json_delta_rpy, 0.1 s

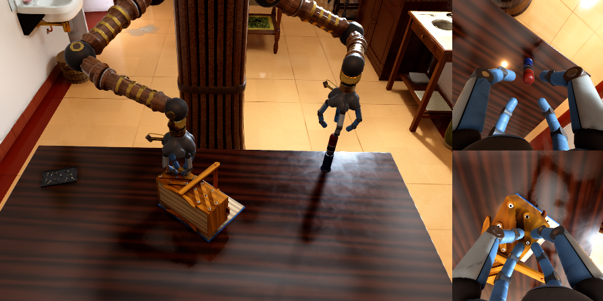R 648 -106 940, 0 -1 -100, -64 77 -1, 28, tips 0 -24 179, 23 0 179, 0 24 179, -23 0 179. L 457 538 1014, 0 0 -100, -97 23 0, 76, tips 0 47 179, 48 0 179, 0 -48 179, -48 0 179. Base. Camera 1720 48 1982, -75 2 -66, 1 100 2

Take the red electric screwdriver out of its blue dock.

{"right": {"position": {"x": 0.3, "y": 0.1, "z": 3.7}, "grip": 0.15}}
